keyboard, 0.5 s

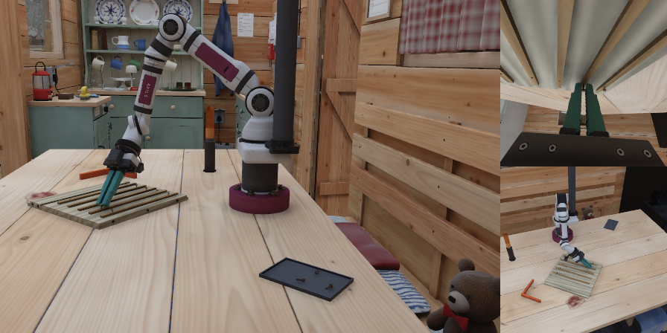R -364 351 1115, -23 73 -65, 92 -5 -39, 6. Camera 1149, 1 22 98, 100 -2 0

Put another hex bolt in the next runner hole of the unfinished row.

> z15
